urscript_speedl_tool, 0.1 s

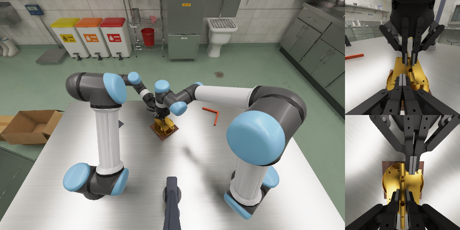R -66 727 523, -5 100 5, 76 0 64, 11. L -96 750 587, 62 27 -74, -77 0 -64, 0. Camera 856, 0 80 60, 100 0 0

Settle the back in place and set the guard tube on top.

speedl(in_tool([0.000, 0.000, 0.000, 0.00, 0.00, 0.00]), a=5) # right
rq_move(254) # right
speedl(in_tool([-0.010, -0.009, 0.002, 0.00, 0.00, 0.00]), a=5) # left
rq_move(255) # left
